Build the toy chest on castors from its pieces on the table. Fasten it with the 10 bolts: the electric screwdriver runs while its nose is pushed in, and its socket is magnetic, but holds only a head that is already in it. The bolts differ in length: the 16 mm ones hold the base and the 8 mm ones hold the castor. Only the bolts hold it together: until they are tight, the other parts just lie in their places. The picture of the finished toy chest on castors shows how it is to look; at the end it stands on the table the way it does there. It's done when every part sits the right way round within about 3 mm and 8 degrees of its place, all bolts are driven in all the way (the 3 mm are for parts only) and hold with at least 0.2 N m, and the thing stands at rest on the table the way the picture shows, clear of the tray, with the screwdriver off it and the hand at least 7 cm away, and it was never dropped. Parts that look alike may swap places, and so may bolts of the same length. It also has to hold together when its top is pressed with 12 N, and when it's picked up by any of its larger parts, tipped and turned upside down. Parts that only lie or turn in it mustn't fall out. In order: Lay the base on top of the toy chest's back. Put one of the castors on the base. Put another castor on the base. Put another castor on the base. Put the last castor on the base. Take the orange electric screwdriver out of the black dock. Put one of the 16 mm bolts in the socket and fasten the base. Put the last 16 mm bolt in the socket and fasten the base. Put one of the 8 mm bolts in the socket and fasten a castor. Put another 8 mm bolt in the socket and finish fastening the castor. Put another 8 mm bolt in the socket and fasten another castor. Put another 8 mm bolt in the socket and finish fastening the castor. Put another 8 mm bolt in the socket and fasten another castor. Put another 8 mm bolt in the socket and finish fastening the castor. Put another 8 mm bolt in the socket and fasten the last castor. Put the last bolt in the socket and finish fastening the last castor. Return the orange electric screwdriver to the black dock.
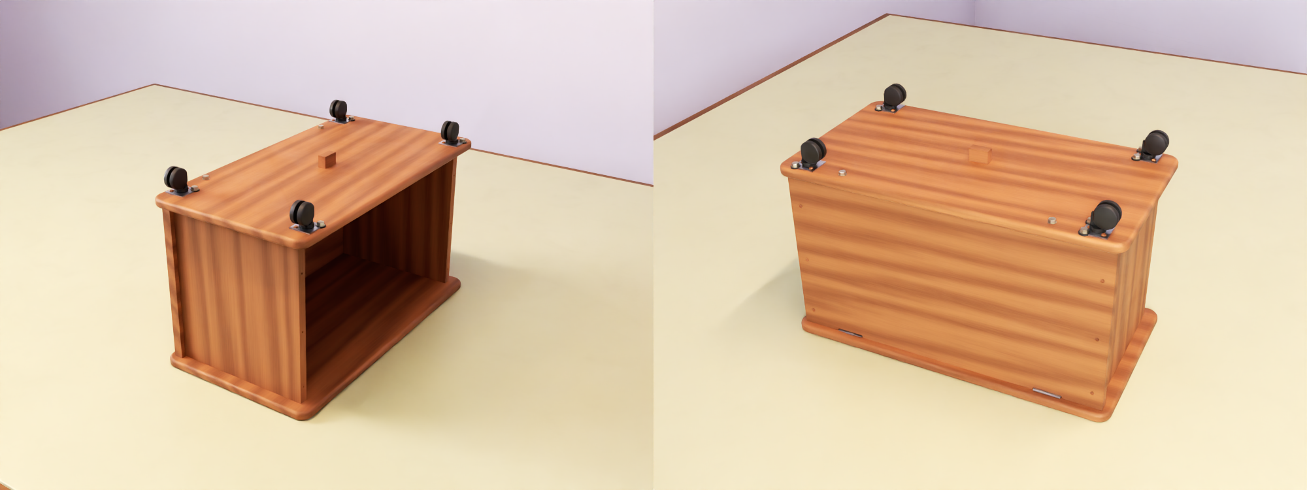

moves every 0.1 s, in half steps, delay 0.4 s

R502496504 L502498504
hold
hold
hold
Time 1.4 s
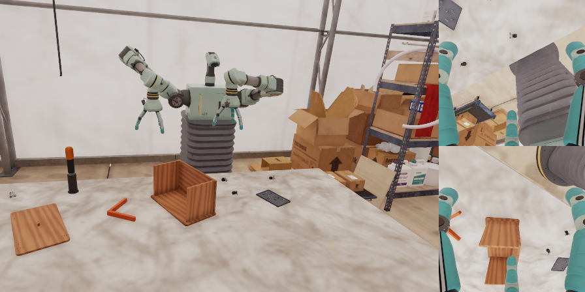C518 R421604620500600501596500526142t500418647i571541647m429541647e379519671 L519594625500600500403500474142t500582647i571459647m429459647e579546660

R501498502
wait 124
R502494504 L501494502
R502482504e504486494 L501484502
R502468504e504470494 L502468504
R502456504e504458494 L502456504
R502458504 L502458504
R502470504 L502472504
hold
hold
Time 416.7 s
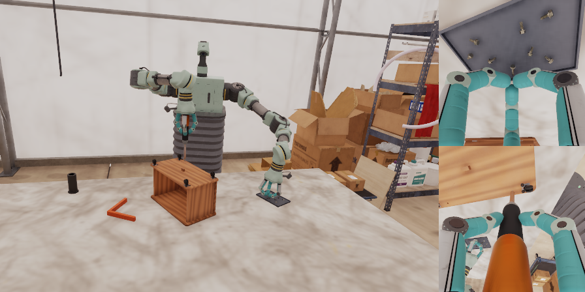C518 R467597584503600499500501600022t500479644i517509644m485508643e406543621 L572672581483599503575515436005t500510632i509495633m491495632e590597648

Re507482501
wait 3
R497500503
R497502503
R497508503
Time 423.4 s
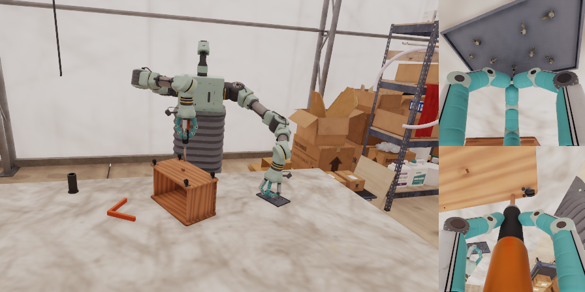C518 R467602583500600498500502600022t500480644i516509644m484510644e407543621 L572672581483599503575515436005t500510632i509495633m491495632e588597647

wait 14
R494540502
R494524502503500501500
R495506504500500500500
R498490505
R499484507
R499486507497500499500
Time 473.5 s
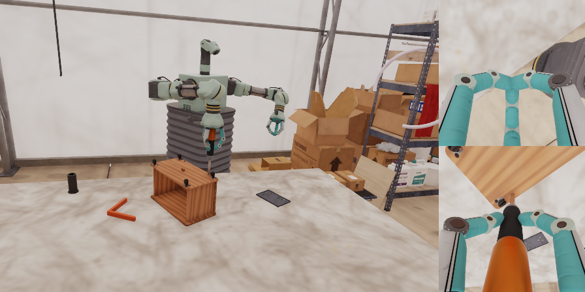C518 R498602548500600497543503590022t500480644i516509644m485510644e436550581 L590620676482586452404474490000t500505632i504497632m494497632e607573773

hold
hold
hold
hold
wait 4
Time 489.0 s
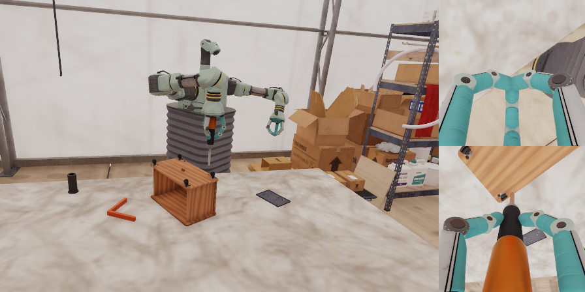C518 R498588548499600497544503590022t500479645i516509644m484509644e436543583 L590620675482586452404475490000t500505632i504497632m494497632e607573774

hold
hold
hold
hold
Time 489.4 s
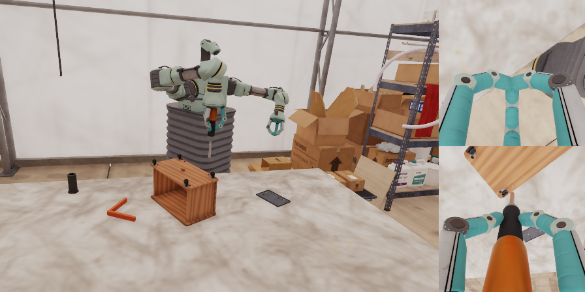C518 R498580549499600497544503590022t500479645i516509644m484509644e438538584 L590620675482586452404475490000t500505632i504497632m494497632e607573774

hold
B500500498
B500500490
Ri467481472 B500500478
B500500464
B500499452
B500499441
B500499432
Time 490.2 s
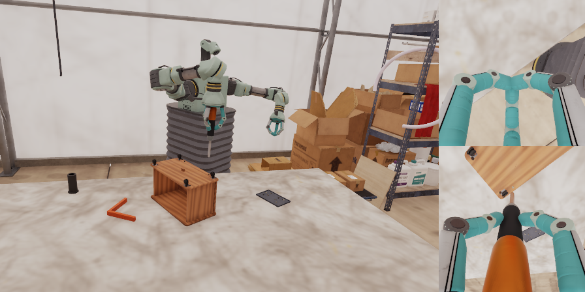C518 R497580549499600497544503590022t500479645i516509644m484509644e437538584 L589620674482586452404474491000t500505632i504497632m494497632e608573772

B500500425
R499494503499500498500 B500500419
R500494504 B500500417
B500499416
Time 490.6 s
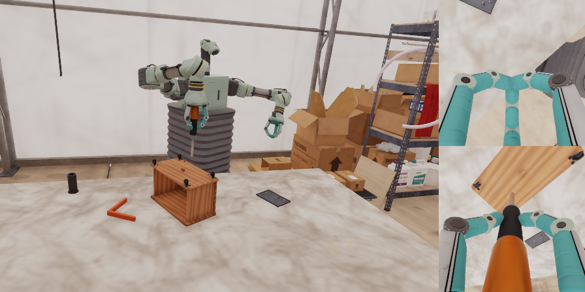C518 R475580547498600497555503583022t500479645i516509644m484509644e420538590 L583620661476586455403474503000t500505632i504497632m494497632e613573756

B500499418
B500499421
B500499428
B500499436
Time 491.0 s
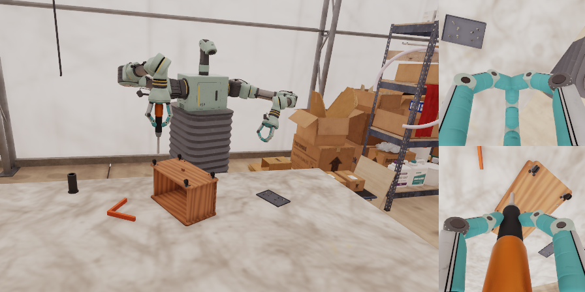C518 R438580551498600497572503569022t500479645i516509644m484509644e393538605 L567620639467586461406474524000t500505632i504497632m494497632e618573725

B500500446
B500500457
B500500470
B500500483
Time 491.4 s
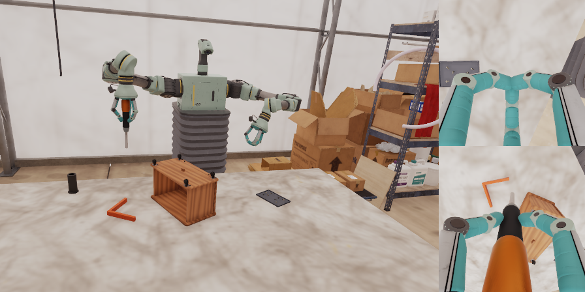C518 R401580563498600498585503552022t500479645i516509644m484509644e370538625 L547620620459586470414475544000t500505632i504497632m494497632e615573694

hold
hold
hold
hold
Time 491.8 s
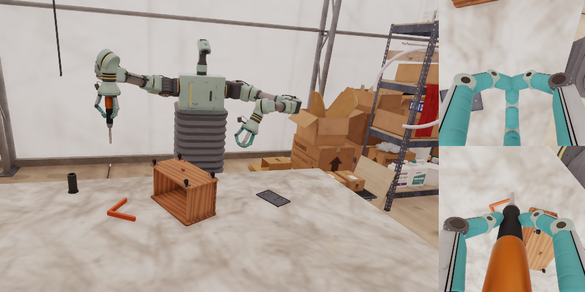C518 R382580574498600498591503541022t500479645i516509644m484509644e359538639 L534620612456586475420475554000t500505632i504497632m494497632e611573676

hold
hold
hold
hold
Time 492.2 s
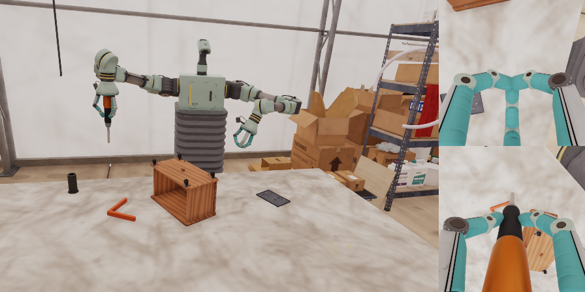C518 R381580575498600498592503540022t500479645i516509644m484509644e358538641 L533620611455586475421475555000t500505632i504497632m494497632e610573675

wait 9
L503498501503496501500
L504502500505490502500
L510506498512476504500
L514512496522460506500
L518516492532444508500
L523520488540428512500
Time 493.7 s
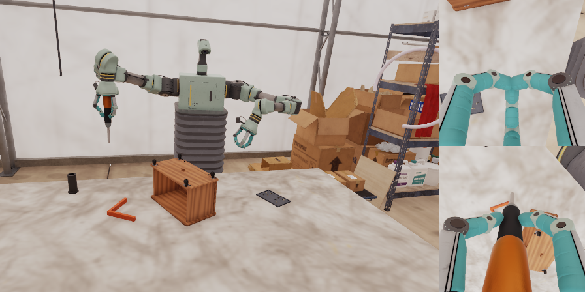C518 R381580575498600498592503540022t500479645i516509644m484509644e358538641 L533620611455586475420474554000t500505632i504497632m494497632e610573675

L527524487544418512500
L529526486546410511500
L530528488546408511500
L530528488546406511500
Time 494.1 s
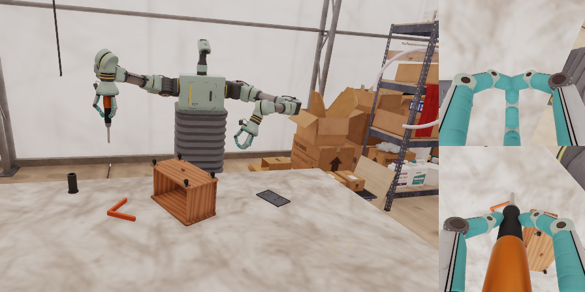C518 R381580575498600498592503540022t500479645i516509644m484509644e358538641 L535622610457587477412466534000t500505632i504497632m494497632e610574674

L531528487545406509500
L531526485545406509500
L531526485542404508500t500483486i478513477m522512478
L530526483540404507500t500481483i476514473m524514474
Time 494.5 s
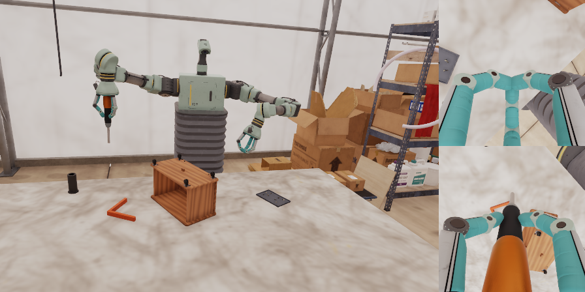C518 R381580575498600498592503540022t500479645i516509644m484509644e358538641 L539627608462590479411458483000t500505632i504497632m494497632e609576673

L529528486539402505500i476515472m525514473
L529528486538402504500t500481482i475515471m525514472
Ri468480472 L529528486536402504500
L529528486536402502500
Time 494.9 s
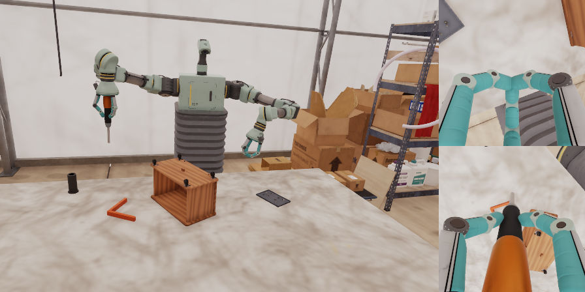C518 R381580575498600498592503540022t500479645i516509644m484509644e358538641 L544631605466593483433464435000t500505632i504497632m494497632e608579671

L529528486534402503500
L530530488533402501500
L530528488533400501500t500483486i478513477m522512478
L531526487530400500500t500481483i476514473m524514474
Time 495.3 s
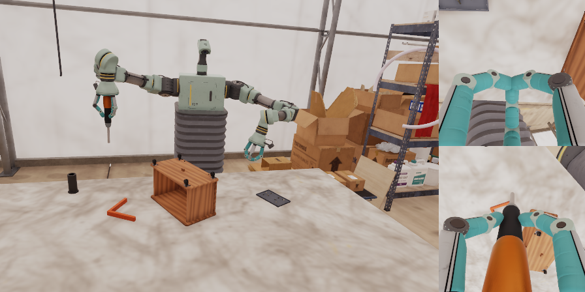C518 R381580575498600498592503540022t500479645i516509644m484509644e358538641 L548636603472595486476479405000t500505632i504497632m494497632e606582670

L530526488530398498500i476515472m525514473
L529528486527400497500t500481482i475515471m525514472
L529530486527398497500
L531530485524398496500
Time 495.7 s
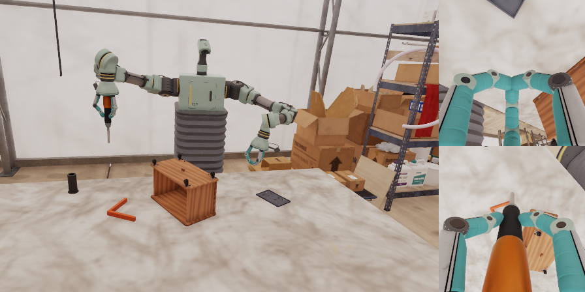C518 R381580575498600498592503540022t500479645i516509644m484509644e358538641 L553640601476597490526496404000t500505632i504497632m494497632e604584668

L531528485524398496500t500482484i477514474m523513475
L531528485524398494500t500491491i486509486m515508487
L531528485521398493500t500501498i499502497m503501497
L531528485520398492500t500505500i504499500m498498500
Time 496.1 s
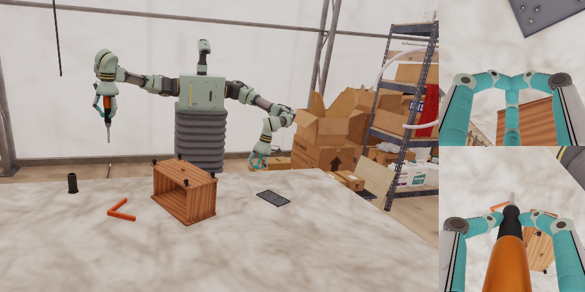C518 R381580575498600498592503540022t500479645i516509644m484509644e358538641 L558645598481598493571509430000t500505632i504497632m494497632e601587666

L531530485518398492500m498498501
L531530485518398490500t500502501
L531530487515398489500
L531528485515396489500
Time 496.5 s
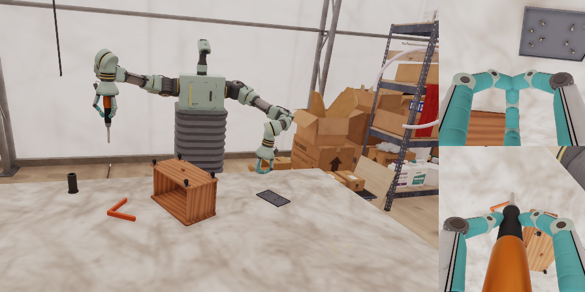C518 R381580575498600498592503540022t500479645i516509644m484509644e358538641 L562650596486599497597513478000t500507632i506497632m493497632e598590663

L530528488512396488500i500499500
Ri467481472 L529528486512396488500e471504473
L527530487512398486500e472496470
L529530486509398485500
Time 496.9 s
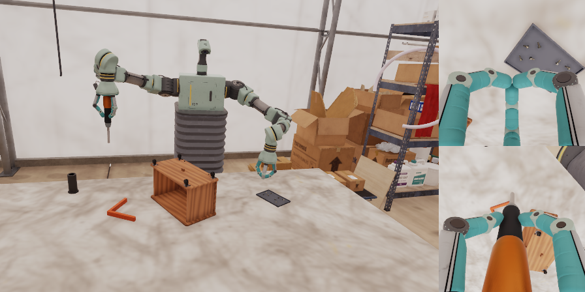C518 R381580575498600498592503540022t500479645i516509644m484509644e358538641 L567655593492600501595508531003t500510633i508496632m492495633e595593661

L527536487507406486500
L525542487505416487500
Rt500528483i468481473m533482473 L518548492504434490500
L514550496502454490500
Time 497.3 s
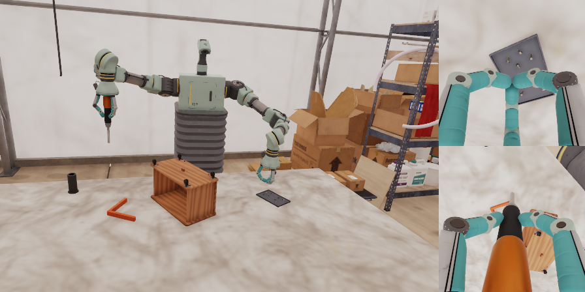C518 R381580575498600498592503540022t500479645i516509644m484509644e358538641 L572659591496600505566499575003t500510633i508495632m492495633e591595658

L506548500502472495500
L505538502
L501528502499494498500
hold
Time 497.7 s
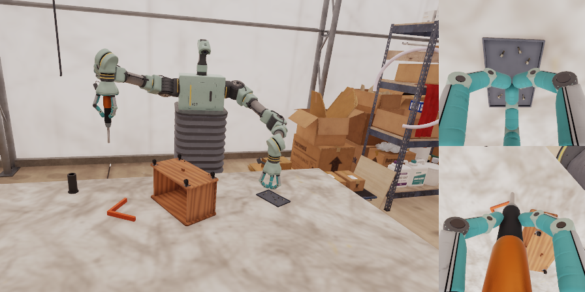C518 R381580575498600498592503540022t500479645i516509644m484509644e358538641 L575666589500600507528493596004t500510633i508495632m492495633e587597654

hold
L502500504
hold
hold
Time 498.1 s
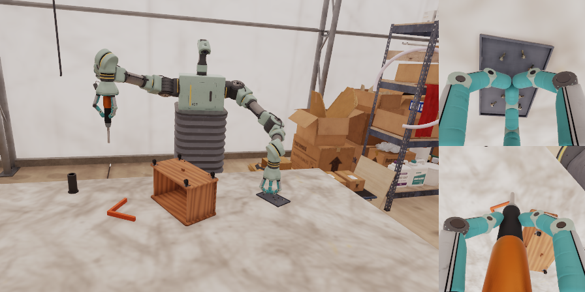C518 R381580575498600498592503540022t500479645i516509644m484509644e358538641 L576672589501600508519492598004t500510633i508495632m492495633e583600653

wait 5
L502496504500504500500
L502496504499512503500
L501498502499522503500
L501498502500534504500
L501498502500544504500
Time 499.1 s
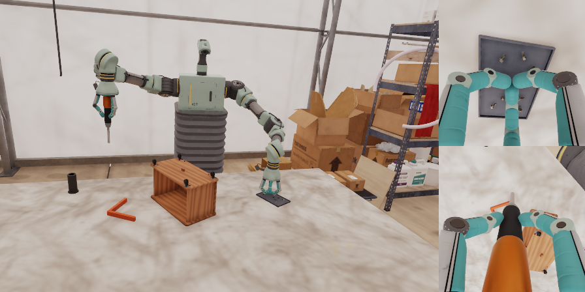C518 R381580575498600498592503540022t500479645i516509644m484509644e358538641 L576673589502600508519492598004t500510633i508495632m492495633e583601654

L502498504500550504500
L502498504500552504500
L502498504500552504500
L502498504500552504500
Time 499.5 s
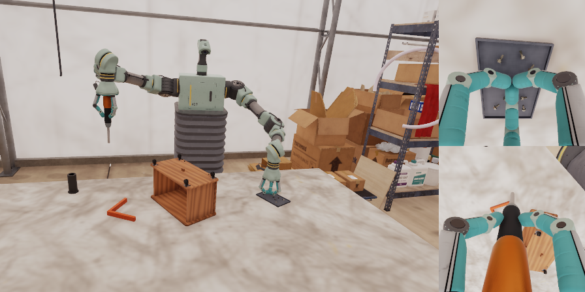C518 R381580575498600498592503540022t500479645i516509644m484509644e358538641 L576673589501600508530492595004t500510633i508495632m492495633e583600654

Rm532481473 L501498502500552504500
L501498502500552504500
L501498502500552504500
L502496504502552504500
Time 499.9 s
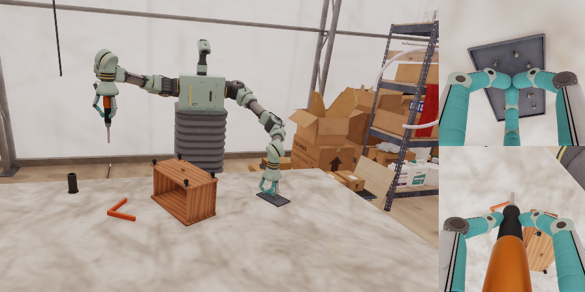C518 R381580575498600498592503540022t500479645i516509644m484509644e358538641 L576673589501600507555493583004t500510633i508495632m492495633e584599654

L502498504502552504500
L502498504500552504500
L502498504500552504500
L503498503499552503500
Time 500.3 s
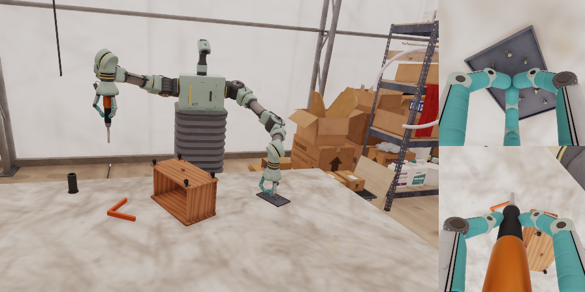C518 R381580575498600498592503540022t500479645i516509644m484509644e358538641 L576673588501600507575495566004t500510633i508495632m492495633e584598653

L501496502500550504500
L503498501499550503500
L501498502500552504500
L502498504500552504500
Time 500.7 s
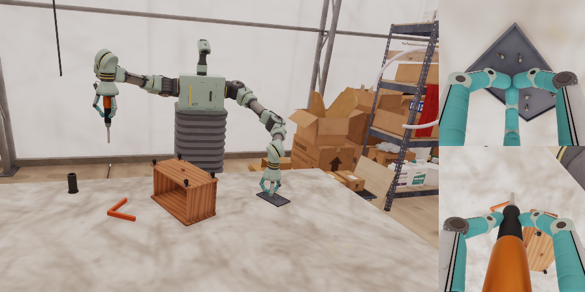C518 R381580575498600498592503540022t500479645i516509644m484509644e358538641 L576673588501600507590496543004t500510633i508495632m492495633e585597653

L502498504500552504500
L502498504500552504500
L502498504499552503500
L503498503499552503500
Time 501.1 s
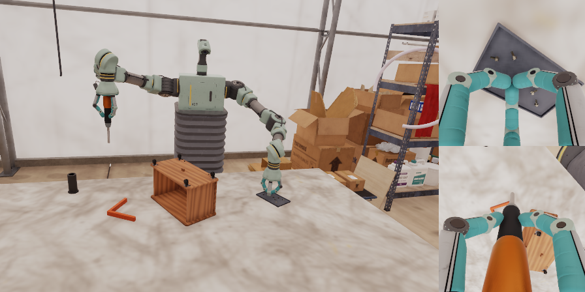C518 R381580575498600498592503540022t500479645i516509644m484509644e358538641 L576673588501600507598498517004t500510633i508495632m492495633e585596653

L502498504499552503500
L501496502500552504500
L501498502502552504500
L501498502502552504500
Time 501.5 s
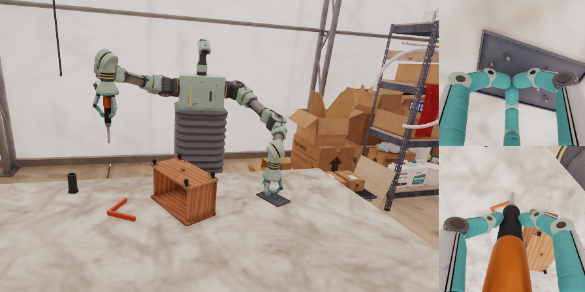C518 R381580575498600498592503540022t500479645i516509644m484509644e358538641 L576673588501600506600500490004t500510633i508495632m492495633e586595652

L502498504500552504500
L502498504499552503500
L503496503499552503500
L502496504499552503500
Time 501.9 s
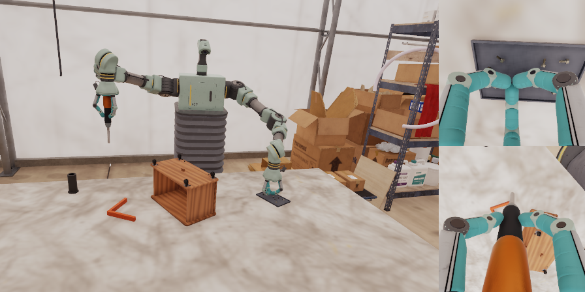C518 R381580575498600498592503540022t500479645i516509644m484509644e358538641 L576673588501600506593501464004t500510633i508495632m492495633e586594652

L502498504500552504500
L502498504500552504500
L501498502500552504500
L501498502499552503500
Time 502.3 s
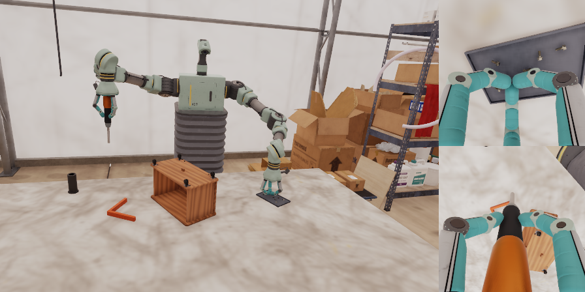C518 R381580575498600498592503540022t500479645i516509644m484509644e358538641 L576673588501600506580503440004t500510633i508495632m492495633e586593652

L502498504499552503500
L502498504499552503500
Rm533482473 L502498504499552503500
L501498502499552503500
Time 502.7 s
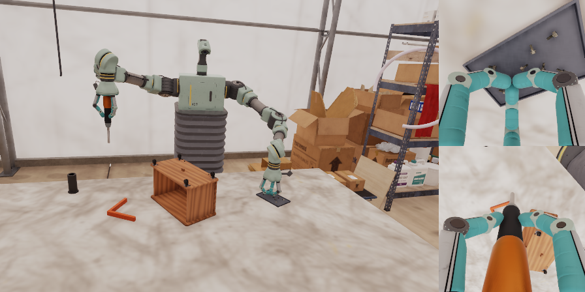C518 R381580575498600498592503540022t500479645i516509644m484509644e358538641 L576673588501600506561504421004t500510633i508495632m492495633e586592652

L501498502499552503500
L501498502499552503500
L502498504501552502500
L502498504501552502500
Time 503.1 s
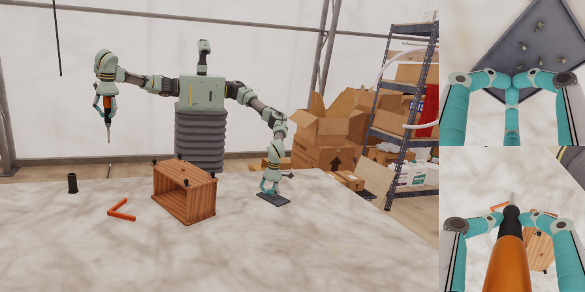C518 R381580575498600498592503540022t500479645i516509644m484509644e358538641 L576674588501600505537504407004t500510633i508495632m492495633e587591652

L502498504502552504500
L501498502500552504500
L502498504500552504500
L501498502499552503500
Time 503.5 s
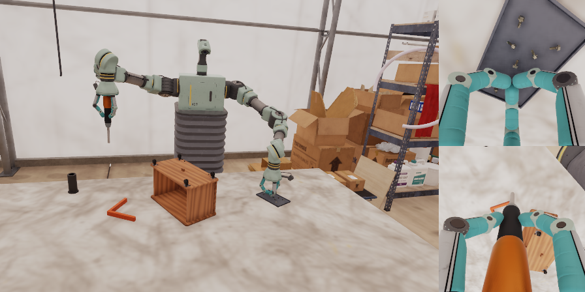C518 R381580575498600498592503540022t500479645i516509644m484509644e358538641 L576674588501600505511505401004t500510633i508495632m492495633e587590651

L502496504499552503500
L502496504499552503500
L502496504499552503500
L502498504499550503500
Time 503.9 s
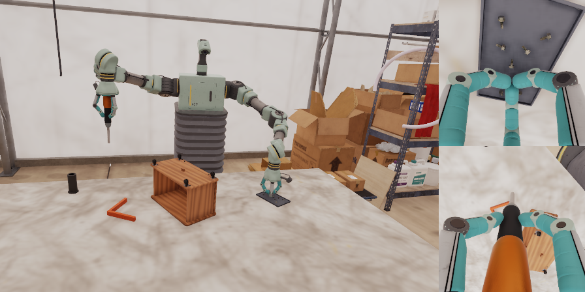C518 R381580575498600498592503540022t500479645i516509644m484509644e358538641 L576674588501600505483505402004t500510633i508495632m492495633e587590651

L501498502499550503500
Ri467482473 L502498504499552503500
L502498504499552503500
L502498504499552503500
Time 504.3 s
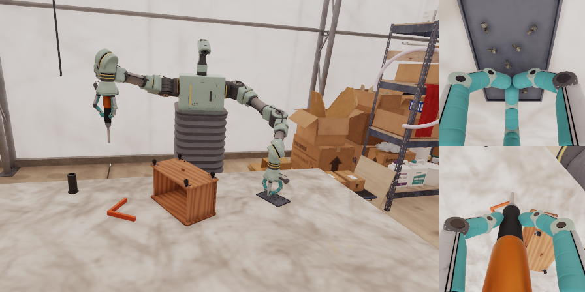C518 R381580575498600498592503540022t500479645i516509644m484509644e358538641 L576674588501600504457504410004t500510633i508495632m492495633e587589651

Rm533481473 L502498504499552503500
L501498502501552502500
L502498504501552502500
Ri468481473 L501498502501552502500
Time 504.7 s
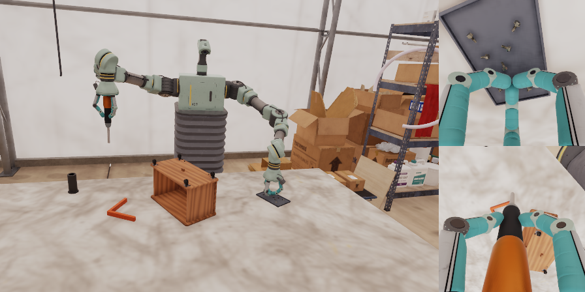C518 R381580575498600498592503540022t500479644i516509644m484509644e358538641 L576674588501600504435503424004t500510633i508495632m492495633e588588651

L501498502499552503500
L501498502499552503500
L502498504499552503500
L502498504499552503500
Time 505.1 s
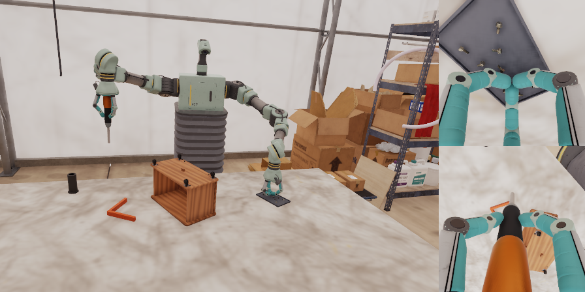C518 R381580575498600498592503540022t500479645i515510644m484509644e358538641 L576674588501600504417502445004t500510633i508495632m492495633e588587651

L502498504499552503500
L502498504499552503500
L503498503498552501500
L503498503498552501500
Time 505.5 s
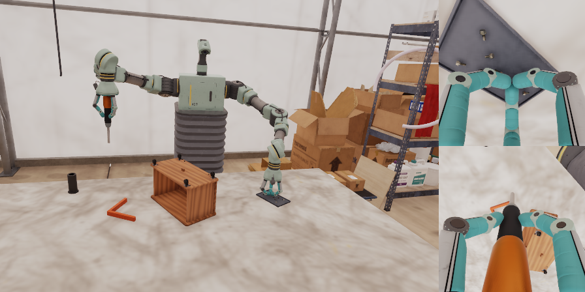C518 R381580575498600498592503540022t500479645i516509644m484509644e358538641 L576674588500600503405501469004t500510633i508495632m492495633e588587651

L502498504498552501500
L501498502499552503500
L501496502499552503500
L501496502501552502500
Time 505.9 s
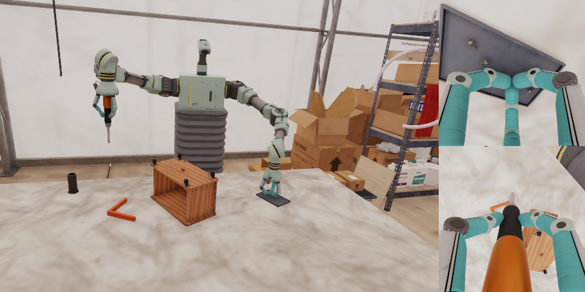C518 R381580575498600498592503540022t500479645i516509644m484509644e358538641 L577674588500600503400500496004t500510633i508495632m492495633e588586651

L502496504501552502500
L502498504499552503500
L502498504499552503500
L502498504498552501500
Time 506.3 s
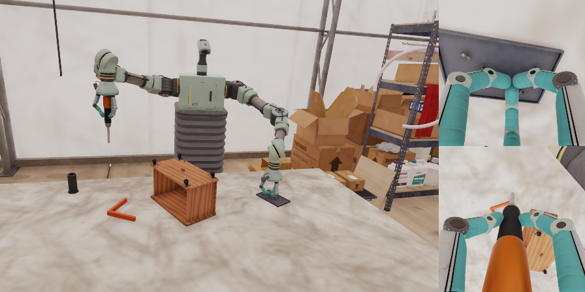C518 R381580575498600498592503540022t500479645i516509644m484509644e358538641 L577674588500600502403500523004t500510633i508495632m492495633e588586651

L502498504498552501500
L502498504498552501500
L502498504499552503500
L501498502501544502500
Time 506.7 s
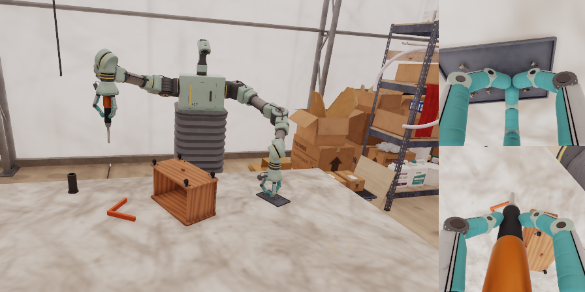C518 R381580575498600498592503540022t500479645i516509644m484509644e358538641 L577674588499600502412499548004t500510633i508495632m492495633e588585650

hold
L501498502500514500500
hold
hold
